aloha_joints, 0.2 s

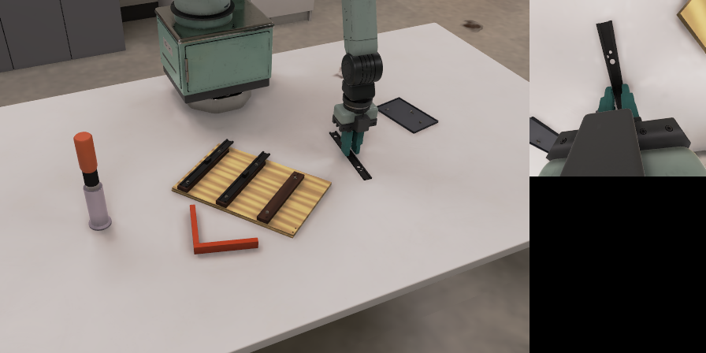R joints -44 60 -17 105 43 22 -1, 397 202 21, 0 0 -100, -10 -100 0, 17. Camera 1382 -508 884, -70 34 -63, 42 91 2
[-0.766, 1.040, -0.303, 1.835, 0.754, 0.386, -0.009, 0.18]

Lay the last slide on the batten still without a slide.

[-0.765, 1.040, -0.301, 1.837, 0.755, 0.383, -0.011, 0.00]
